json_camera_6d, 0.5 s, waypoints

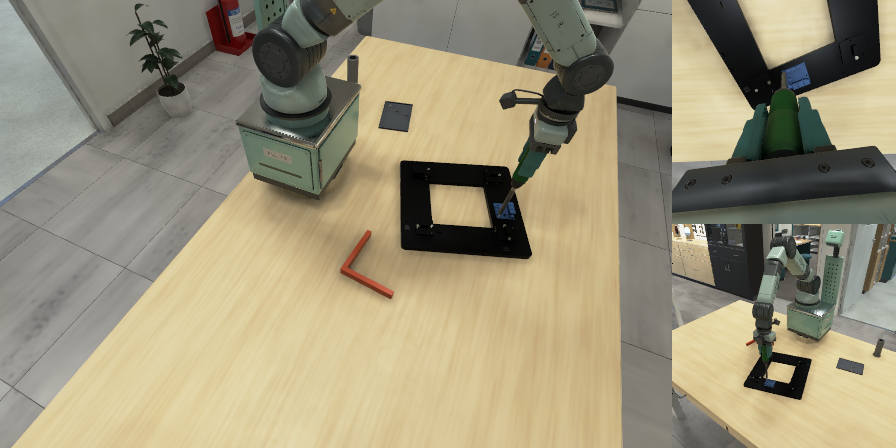R 412 -128 782, 1 61 79, 30 -76 58, 33. Camera 743, -1 -61 -79
{"arm": {"position": [0.412, -0.128, 0.782], "rotation": [-0.954, -0.233, 0.186, 0.298, -0.757, 0.581], "gripper": 0.033}}

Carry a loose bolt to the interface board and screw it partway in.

{"arm": {"position": [0.412, -0.127, 0.785], "rotation": [-0.954, -0.233, 0.186, 0.298, -0.757, 0.581], "gripper": 0.000}}
